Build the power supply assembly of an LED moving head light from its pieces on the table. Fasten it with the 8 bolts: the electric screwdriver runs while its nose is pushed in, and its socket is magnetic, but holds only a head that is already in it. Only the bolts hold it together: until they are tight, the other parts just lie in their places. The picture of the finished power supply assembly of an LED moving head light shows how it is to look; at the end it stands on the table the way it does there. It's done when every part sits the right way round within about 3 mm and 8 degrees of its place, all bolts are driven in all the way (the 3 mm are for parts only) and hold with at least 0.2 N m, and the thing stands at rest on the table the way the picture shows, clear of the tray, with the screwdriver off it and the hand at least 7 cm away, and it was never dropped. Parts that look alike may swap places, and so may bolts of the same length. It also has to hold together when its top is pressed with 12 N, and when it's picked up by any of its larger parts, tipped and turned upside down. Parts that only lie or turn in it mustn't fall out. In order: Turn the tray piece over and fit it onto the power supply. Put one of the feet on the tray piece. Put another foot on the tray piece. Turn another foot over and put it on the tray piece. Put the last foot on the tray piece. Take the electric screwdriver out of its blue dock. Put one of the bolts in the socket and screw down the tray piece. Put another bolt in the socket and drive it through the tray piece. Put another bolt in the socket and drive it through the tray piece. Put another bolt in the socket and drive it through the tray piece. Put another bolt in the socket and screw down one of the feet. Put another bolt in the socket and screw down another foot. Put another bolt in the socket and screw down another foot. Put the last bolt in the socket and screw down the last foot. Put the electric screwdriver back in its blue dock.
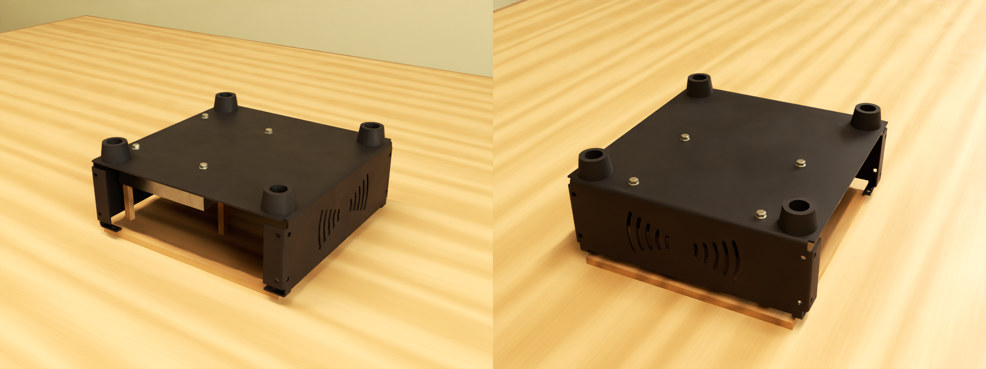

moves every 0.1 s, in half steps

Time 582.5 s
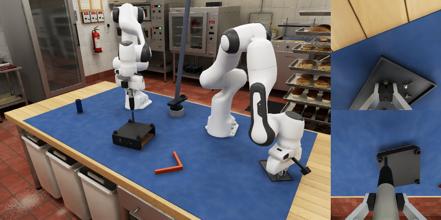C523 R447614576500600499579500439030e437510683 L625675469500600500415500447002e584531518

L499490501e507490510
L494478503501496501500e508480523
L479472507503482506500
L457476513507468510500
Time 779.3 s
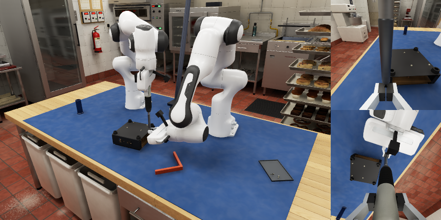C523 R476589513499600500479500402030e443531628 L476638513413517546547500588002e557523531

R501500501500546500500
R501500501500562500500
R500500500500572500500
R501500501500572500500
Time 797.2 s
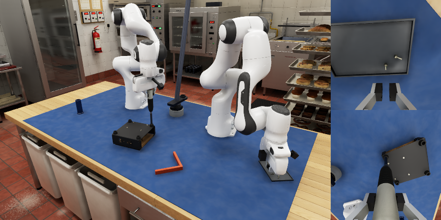C523 R475611562499600500426500433030e441512666 L610667469499600500497500400010e584524527

R499510501
hold
R500510503
hold
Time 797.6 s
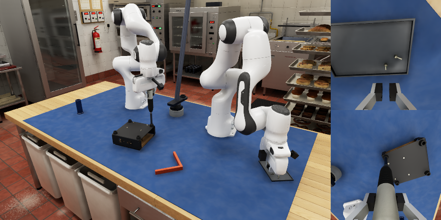C523 R475611562499600500426500433030e441512666 L610667469499600500497500400010e584524527

R500510503
hold
R497510503
hold
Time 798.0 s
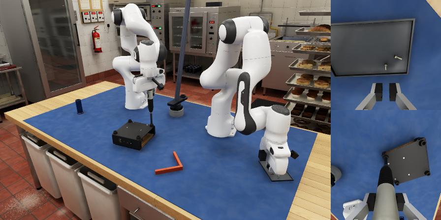C523 R475612562499600500426500433030e441512666 L610667469499600500497500400010e584524527

hold
R500510503
hold
hold
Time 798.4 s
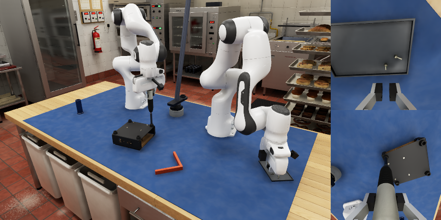C523 R475612562499600500426500433030e441512666 L610667469499600500497500400010e584524527

R499510501
hold
hold
hold
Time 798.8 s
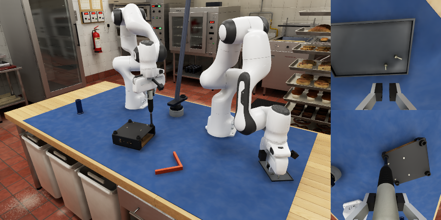C523 R475612562499600500426500433030e441512666 L610667469499600500497500400010e584524527

R498510504
hold
R500510503
hold
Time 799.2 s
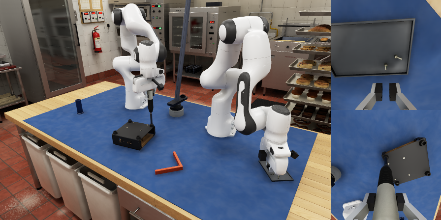C523 R475612562499600500426500433030e441512666 L610667469499600500497500400010e584524527

hold
hold
R497510503
L506506500
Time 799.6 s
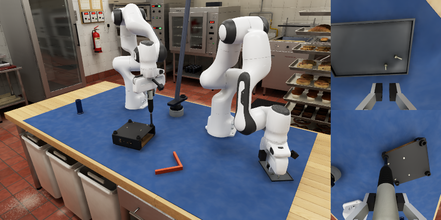C523 R475612562499600500426500433030e441512666 L610667469499600500497500400010e584524527

R499510501 L516512499500502500500
R500510503 L523520501500504500500
L520522498
L513522499
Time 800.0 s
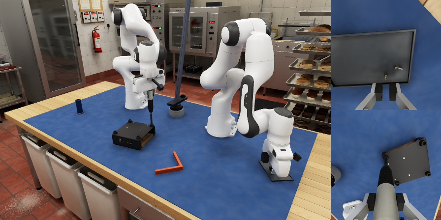C523 R475612562500600500426500433030e441512666 L614671469500600500496500400010e587526524

L504516499
L500510500499500499500
R499510501 L499506499
L500506500
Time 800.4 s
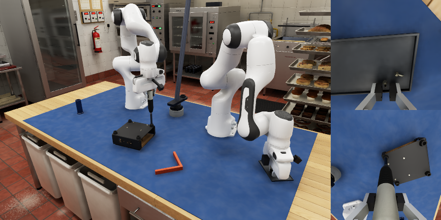C523 R475612562499600500426500433030e441512666 L614673468500600500495500400010e587528522

hold
R498510504 L500502500
L500502500
L500502500500500500496
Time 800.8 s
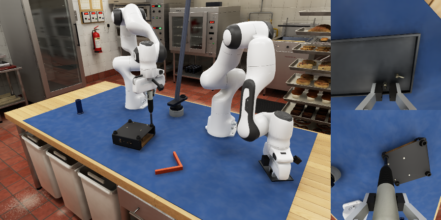C523 R475612562499600500426500433030e441512666 L614674468500600500495500400010e588529521

hold
hold
R499510501
L504500504
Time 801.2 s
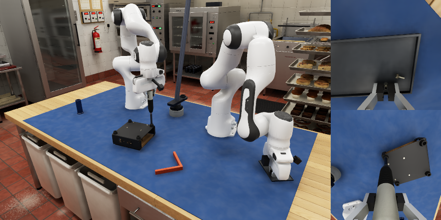C523 R475612562499600500426500433030e441512666 L614674468500600500495500400006e588529521

L513500507500500500497
L513500507
L507500504
hold
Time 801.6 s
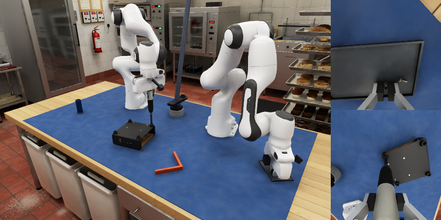C523 R475612562500600501426500433030e441512666 L616674470500600499495499400006e589528522

L500500500
L500500500500500500506
hold
hold
hold
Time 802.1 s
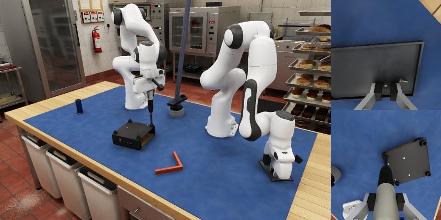C523 R475612562499600501426500433030e441512666 L616674470500600499495499400012e589528522

L500494500
L499484501
L490474501
L477472502
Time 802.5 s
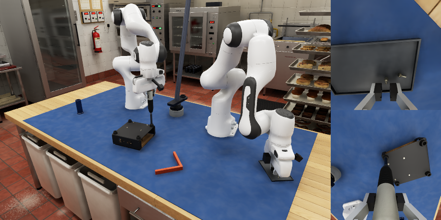C523 R475612562499600501426500433030e441512666 L615671470500600499495499400012e588526524

L472478502500500500497
L473484501
L482490501
hold
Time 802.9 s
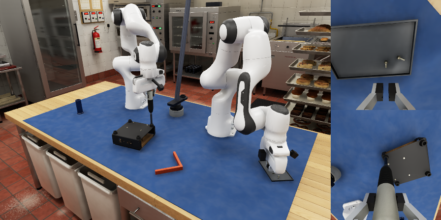C523 R475612562499600501426500433030e441512666 L610667470500600499495499400008e584523528

hold
hold
hold
hold
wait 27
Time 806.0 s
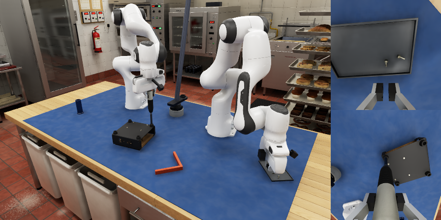C523 R475612562499600501426500433030e441512666 L610667470500600499495499400008e584523528

L507506499500496500500
L517516498503492500500
R500510503 L520524498503490500500
L518524496500492500500
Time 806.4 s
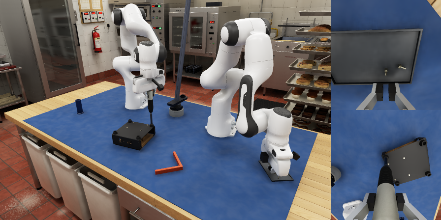C523 R475612562499600500426500433030e441512666 L613671470500600501501501400008e586526525

L511520497
L503514497500498500500
L499510499
L499506501
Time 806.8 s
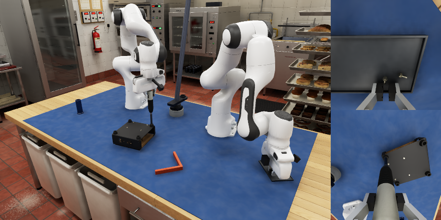C523 R475612562499600500426500433030e441512666 L614674469500600501502501400008e587528522

L501504501
L500504500
L500504500
hold
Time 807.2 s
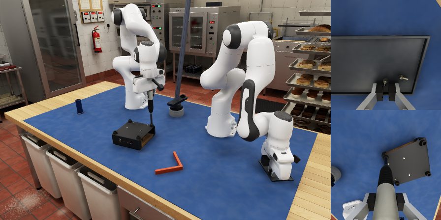C523 R475612562499600500426500433030e441512666 L614674469500600500502501400008e587528521

hold
L500502500500500500492
hold
hold
hold
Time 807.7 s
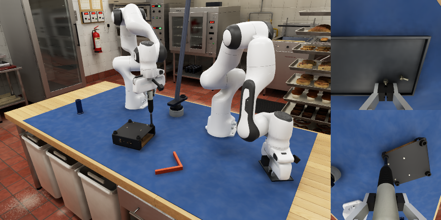C523 R475612562499600500426500433030e441512666 L614675469500600500502500400002e587529521

hold
hold
hold
hold
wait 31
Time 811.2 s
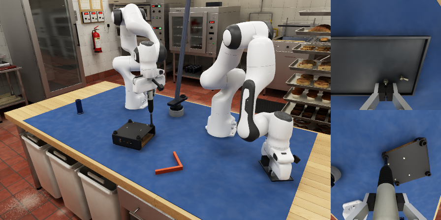C523 R475612562499600500426500433030e441512666 L614675469500600500502500400002e587529521

hold
hold
hold
hold
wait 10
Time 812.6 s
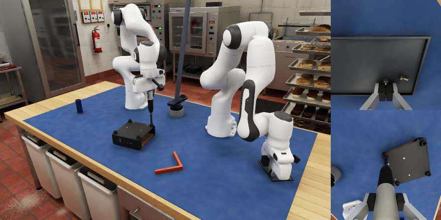C523 R475612562499600500426500433030e441512666 L614675469500600500502500400002e587529521

hold
hold
hold
hold
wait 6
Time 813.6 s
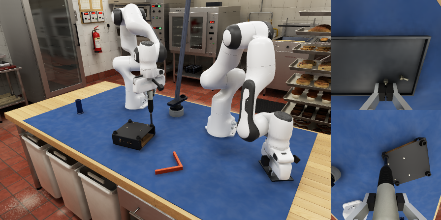C523 R475612562499600500426500433030e441512666 L614675469500600500502500400002e587529521

hold
hold
hold
hold
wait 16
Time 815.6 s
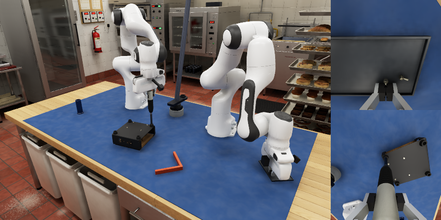C523 R475612562499600500426500433030e441512666 L614675469500600500502500400002e587529521

hold
hold
hold
hold
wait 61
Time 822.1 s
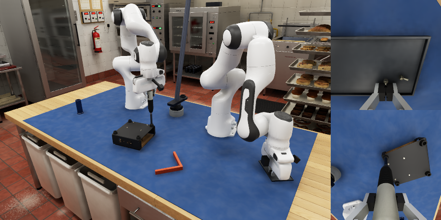C523 R475612562499600500426500433030e441512666 L614675469500600500502500400002e587529521

hold
hold
hold
hold
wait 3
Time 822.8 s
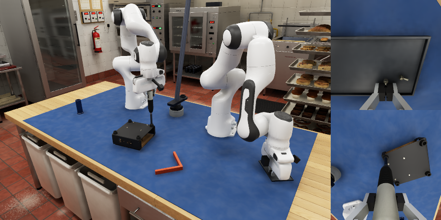C523 R475612562499600500426500433030e441512666 L614675469500600500502500400002e587529521

hold
hold
hold
hold
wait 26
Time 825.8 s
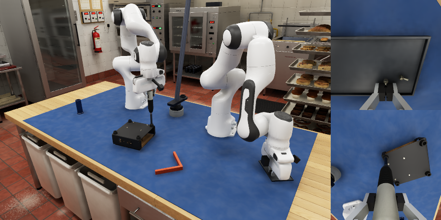C523 R475612562499600500426500433030e441512666 L614675469500600500502500400002e587529521

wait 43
L500498500
L497486503500498500500
L490474504500494503500
L467472509504482507500
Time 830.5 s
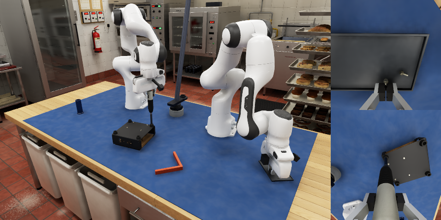C523 R475612562499600500426500433030e441512666 L613672470499600500504500400002e587527524

L443478516511470514500
L424480522515460519500
L417480529516454520500
L414480529521452519500
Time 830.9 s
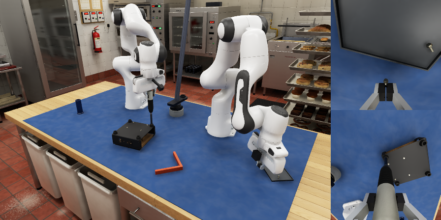C523 R475612562499600500426500433030e441512666 L599667474486599507531511406002e583522530

L415480526524452519500
L415482526525454518500
R498508504 L412482526525454518500
R497494503 L410478528528454518500
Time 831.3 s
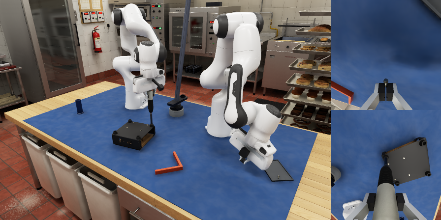C523 R475612562499600500426500433030e441512666 L581664480470594516559531426002e579519535

R499478501 L412474526529456516500
R499464496 L410476528534458515500
R499450490 L412478529535458514500
R496452473 L410480528536458512500
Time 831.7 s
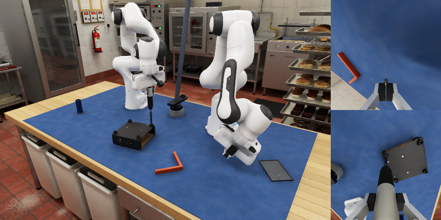C523 R475606562499600501426500433030e441512668 L562659486454585524574552458002e576517538

R493462457 L410478528538460511500
R491474450 L410478528539462509500
R490474449 L412476526539462509500
R491474447 L412478526542464509500
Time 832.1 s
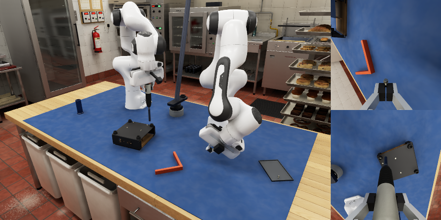C523 R473599552499600502426500433030e440513662 L543654491441574531577563497002e573517540

R490474446 L412478526545466510500
R490476449 L413478528546468508500
R489476447 L415478526545470507500
R490474449 L415478526547472505500
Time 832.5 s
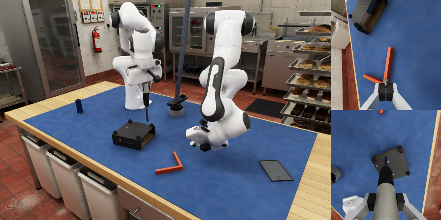C523 R471594541499600501426500433030e440516653 L525649497429559537570561536002e570517539

R491476450 L413478528549474505500
R493474452 L413478528551476504500
R491474450e490518460 L413478528551478504500
R491474450 L415476526552478503500
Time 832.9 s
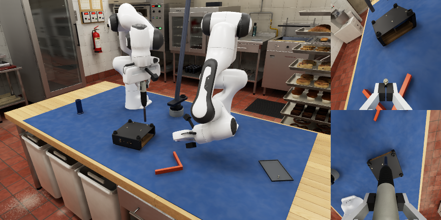C523 R469589530499600501426500433030e439519645 L506645502420543542559543568002e566519537

R491476450 L416478528554480504500
R500478450 L416478525554484504500
R510482449 L417480526552488503500
R522490454 L422482525542490501500
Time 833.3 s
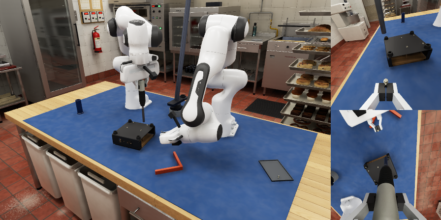C523 R469585520499600501426500433030e438525635 L488640508414525545549513586002e562522532

R533498460 L429488527531492501500
R535500470 L446494521518496502500
R532502481 L466498516
R516500490 L483500508
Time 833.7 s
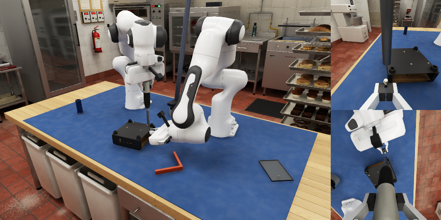C523 R475585513499600501426500433030e441531628 L477638512413517546547500589002e558524531

R506500497 L493500504
hold
hold
hold
hold
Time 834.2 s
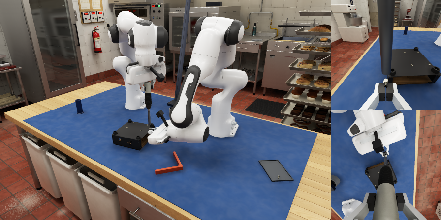C523 R476585513499600501426500433030e441532627 L476638513413517546546500589002e558524531

hold
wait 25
R501504499
R501512499
R500518500
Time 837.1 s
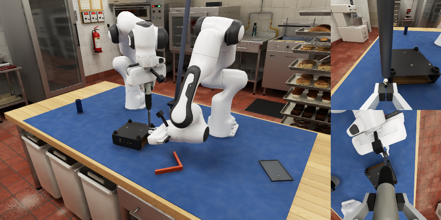C523 R476587513499600501426500433030e441532627 L476638513413517546546500589002e558524531

R500516500
R500512500
R500510500
R500508500
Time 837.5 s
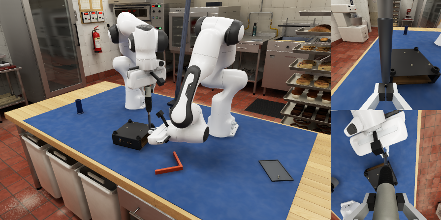C523 R476590513499600501426500433030e441532627 L476638513413517546546500589002e558524531

R500506500
R500506500500492500500 L500498500
R500504497500478500500
R501502499500468500500
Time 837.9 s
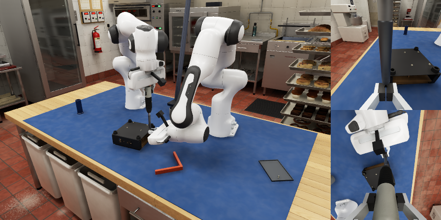C523 R476590512499600501433500425030e441532627 L476639513413517546546500589002e558524531

R501502501499464499500
R501502504499464499500
R500502506501464499500
R497500503501464499500
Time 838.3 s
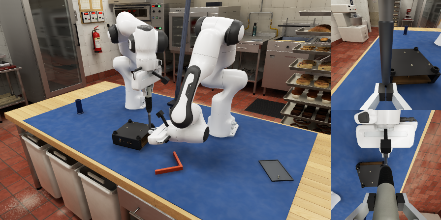C523 R476590513499600500456500410030e440531627 L476638513413517546546500589001e558524531

R496500498501464499500
R499500496503466500500
R503502494501466501500
R503500497500466500500
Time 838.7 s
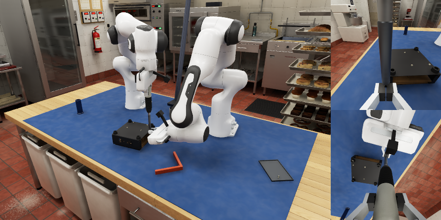C523 R476590512498600501481501402030e439532626 L476638513413517546546500589001e558524531

R503500503500464500500
R501500504499464499500
R500500506501466499500
R497500503501466499500
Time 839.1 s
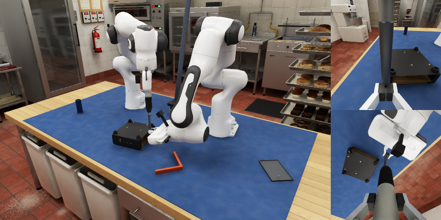C523 R476590513498600500508500400030e438532627 L476638513413517546546500589002e558524531

R497500500501466499500
R497500497503466500500
R500500497503466500500
R501500499501454501500
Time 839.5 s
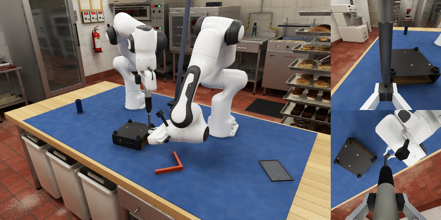C523 R476590513499600500534500406030e437532626 L476638513413517546546500589001e558524531

R500500500500438500500
R500500500503430500500
R500500500503428500500
R501502501501446501500
